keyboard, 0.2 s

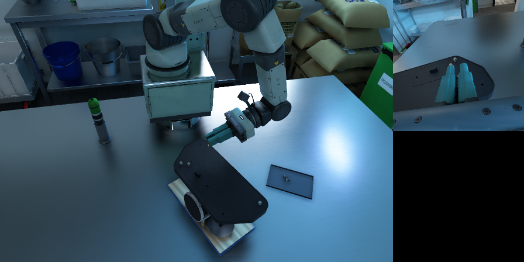R 52 570 559, -88 27 -39, -41 -1 91, 8. Camera 1517, 1 69 72, 100 -2 0

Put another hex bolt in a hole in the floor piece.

> a9 f7 w3 k1 e2 j3 x8
